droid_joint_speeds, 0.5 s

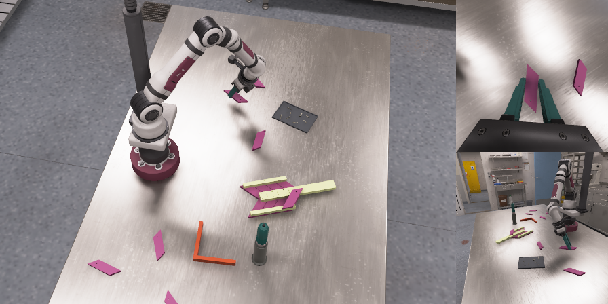R joints -40 41 106 24 53 33, 219 325 62, -35 28 -90, 60 80 2, 27. Camera 445 -1022 1514, -11 59 -80, 98 19 1

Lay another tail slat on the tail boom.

[0.56, -0.05, 0.06, -0.35, 0.22, -0.46, 0.73]
